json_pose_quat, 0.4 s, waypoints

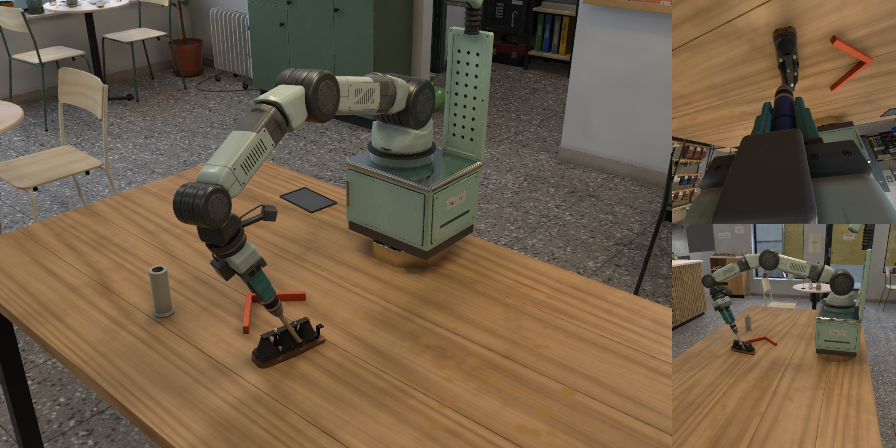R 557 87 176, -44 8 -89, -17 -99 0, 31. Camera 1294 986 883, -65 -62 -45, -69 73 -1
{"arm": {"position": [0.557, 0.087, 0.176], "rotation": [0.020, -0.970, 0.080, 0.229], "gripper": 0.031}}

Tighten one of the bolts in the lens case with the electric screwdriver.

{"arm": {"position": [0.558, 0.093, 0.182], "rotation": [0.022, -0.969, 0.080, 0.232], "gripper": 0.000}}
